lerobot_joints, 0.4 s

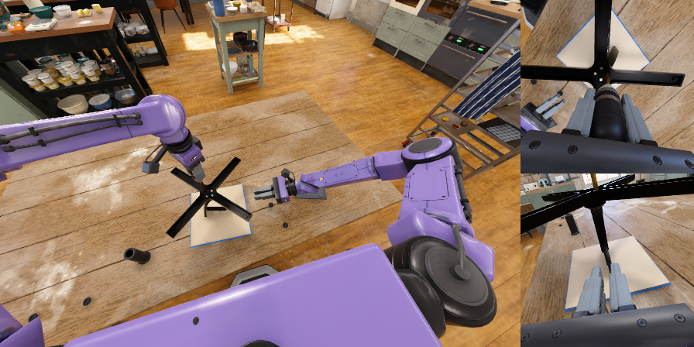R joints 87 54 44 105 45 -40 36, 429 -92 127, 17 95 -27, 98 -18 0, 13. L joints 123 32 63 107 -39 -90 37, 460 91 313, 1 0 -100, 82 57 0, 35. Torso joints 806. Base. Camera 119 -19 750, 54 -15 -83, -27 -96 0
{"right_j1.pos": 86.8, "right_j2.pos": 54.3, "right_j3.pos": 43.8, "right_j4.pos": 104.9, "right_j5.pos": 45.4, "right_j6.pos": -40.4, "right_j7.pos": 35.6, "right_grip.pos": 14, "left_j1.pos": 122.9, "left_j2.pos": 32.0, "left_j3.pos": 63.4, "left_j4.pos": 106.6, "left_j5.pos": -38.8, "left_j6.pos": -89.9, "left_j7.pos": 36.6, "left_grip.pos": 37, "t1.pos": 806.4, "forward.pos": 0.0, "left.pos": 0.0, "turn_left.pos": 0.0}

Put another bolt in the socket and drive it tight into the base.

{"right_j1.pos": 86.8, "right_j2.pos": 54.2, "right_j3.pos": 43.8, "right_j4.pos": 104.8, "right_j5.pos": 45.4, "right_j6.pos": -40.5, "right_j7.pos": 35.7, "right_grip.pos": 14, "left_j1.pos": 122.6, "left_j2.pos": 31.6, "left_j3.pos": 63.1, "left_j4.pos": 106.3, "left_j5.pos": -39.1, "left_j6.pos": -89.6, "left_j7.pos": 36.4, "left_grip.pos": 26, "t1.pos": 806.3, "forward.pos": 0.0, "left.pos": 0.0, "turn_left.pos": 0.0}
